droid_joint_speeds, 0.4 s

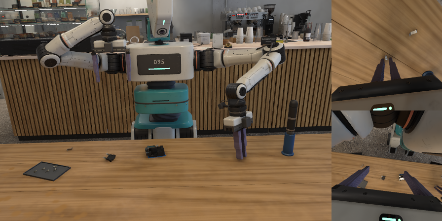R joints 107 48 -52 132 -44 116 -82, 230 -200 301, 0 0 -100, 0 100 0, 128. L joints 109 61 -126 114 -99 70 -83, 433 329 20, 11 11 -99, -69 73 0, 17. Torso joints 277. Base. Camera 1406 72 552, -94 -4 -33, -3 100 -4

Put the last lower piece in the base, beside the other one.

[0.00, 0.00, 0.00, 0.00, 0.00, 0.00, 0.00, 0.00, 0.00, 0.00, 0.00, 0.00, 0.00, 0.00, 0.00, 1.00, 0.000, 0.000, 0.000, 0.000]
